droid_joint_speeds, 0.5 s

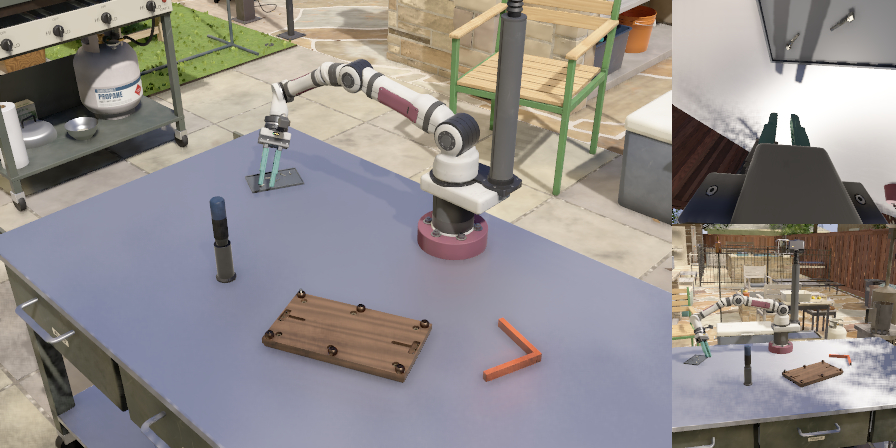R joints 84 71 48 6 95 -1, 185 -483 60, 54 28 -80, -74 60 -29, 18. Camera 1370 1070 1114, -58 -63 -52, -72 69 -3

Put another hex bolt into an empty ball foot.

[0.30, 0.35, -0.64, -0.11, 0.16, 1.06, 0.78]
